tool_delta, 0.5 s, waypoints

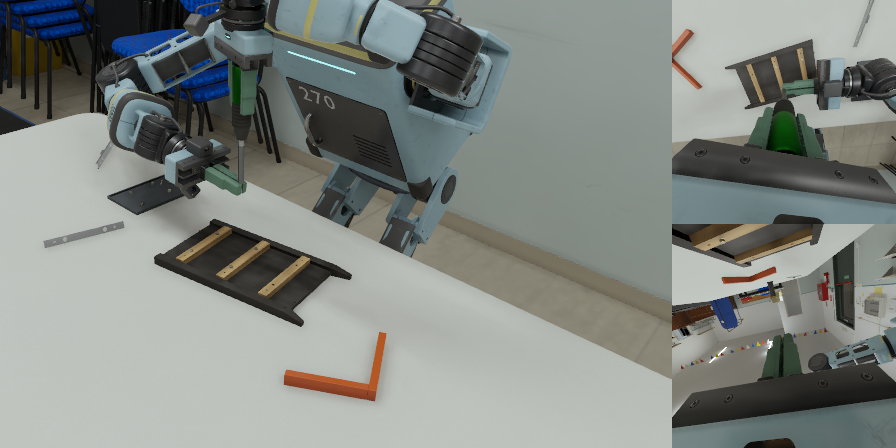R -125 551 1059, 78 9 -61, 62 0 79, 2. L -118 398 1052, 0 100 0, -52 0 85, 31. Base. Camera 1461, 4 50 87, 100 -8 0

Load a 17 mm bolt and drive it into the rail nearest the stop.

R499500500500499500498 L501500495500500500469
